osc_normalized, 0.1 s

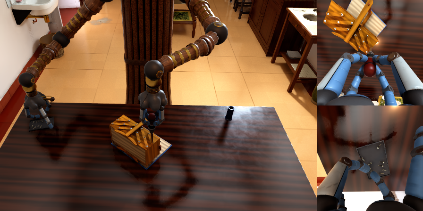R 505 -660 813, -1 1 -100, 68 -73 -1, 10, tips 0 -15 163, 146 0 158, 0 15 163, -146 0 157. L 807 38 1085, 2 -3 -100, -70 72 -3, 28, tips 0 23 177, 23 0 177, 1 -24 178, -24 -1 178. Base. Camera 1720 48 1982, -75 2 -66, 1 100 2

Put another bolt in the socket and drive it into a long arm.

[0.000, 0.000, 0.000, 0.000, 0.000, 0.000, 0.90, 0.000, 0.000, 0.000, 0.000, 0.000, 0.000, 0.000, 0.000, 0.000, 0.000, 0.000, 0.000, 0.000, 0.000, 0.000, 0.000, 0.000, 0.000, 0.87, 0.000, 0.000, 0.000, 0.000, 0.000, 0.000, 0.000, 0.000, 0.000, 0.000, 0.000, 0.000, 0.000, 0.000, 0.000]
